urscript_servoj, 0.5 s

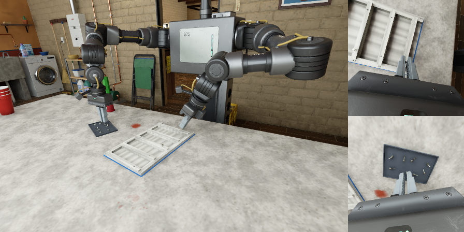R joints 98 29 -114 88 -70 8 144, 570 -258 45, 0 0 -100, 8 -100 0, 8. L joints 80 37 -94 118 -56 -5 77, 441 95 48, 0 -50 -87, -100 1 0, 6. Torso joints 649. Base. Camera 1031 457 388, -75 -52 -40, -56 83 -3
servoj([1.7049, 0.5005, -1.9983, 1.5287, -1.2150, 0.1391, 2.5170]) # right
rq_move(238) # right
servoj([1.4016, 0.6441, -1.6336, 2.0659, -0.9765, -0.0945, 1.3352]) # left
rq_move(241) # left
set_torso([0.649])
set_base([0.000, 0.000, 0.0000])

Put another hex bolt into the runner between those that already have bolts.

servoj([1.6562, 0.4971, -2.0038, 1.5139, -1.1822, 0.0950, 2.5100]) # right
rq_move(235) # right
servoj([1.3952, 0.6339, -1.6403, 2.0477, -0.9830, -0.0874, 1.3327]) # left
rq_move(255) # left
set_base([0.000, 0.000, 0.0004])
